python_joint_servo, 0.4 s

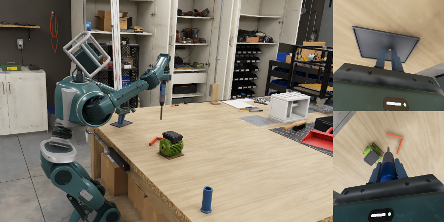R joints 118 9 -95 58 -66 105 -110, 520 -45 350, 0 0 -100, 34 94 0, 35. L joints 85 65 -104 92 -101 84 -38, 441 435 22, -10 23 -97, -92 -39 1, 18. Torso joints 317. Base. Camera -415 -1737 795, 48 83 -28, 87 -48 6
right.servo_j([2.059, 0.154, -1.651, 1.009, -1.154, 1.825, -1.911])
right.gripper.move(0.035)
left.servo_j([1.491, 1.131, -1.809, 1.598, -1.770, 1.458, -0.663])
left.gripper.move(0.018)
torso.move(0.317)
base.move(0.000, 0.000, 0.000)

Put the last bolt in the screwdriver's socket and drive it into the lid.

right.servo_j([2.061, 0.154, -1.650, 1.009, -1.153, 1.827, -1.911])
right.gripper.move(0.000)
left.servo_j([1.508, 1.171, -1.806, 1.670, -1.825, 1.434, -0.881])
left.gripper.move(0.021)
